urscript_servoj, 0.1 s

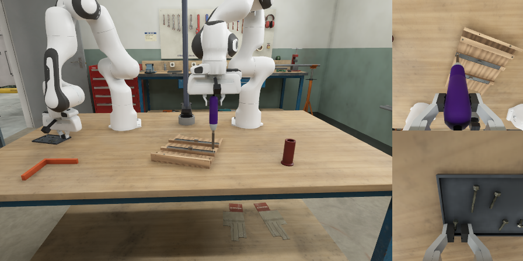R joints -32 19 -8 161 63 3 93, 233 -618 776, -2 1 -100, -29 -96 0, 10. L joints -5 -3 37 137 2 45 30, 478 107 993, 0 1 -100, 0 -100 -1, 33. Camera 1343 6 1186, -94 4 -33, 4 100 0
servoj([-0.5669, 0.3300, -0.1411, 2.8099, 1.1005, 0.0487, 1.6313]) # right
rq_move(224) # right
servoj([-0.0941, -0.0496, 0.6383, 2.3942, 0.0331, 0.7850, 0.5210]) # left
rq_move(149) # left

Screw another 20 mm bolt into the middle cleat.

servoj([-0.5773, 0.3372, -0.1231, 2.8066, 1.1215, 0.0336, 1.6175]) # right
rq_move(255) # right
servoj([-0.0940, -0.0520, 0.6377, 2.3937, 0.0366, 0.7868, 0.5184]) # left
rq_move(255) # left
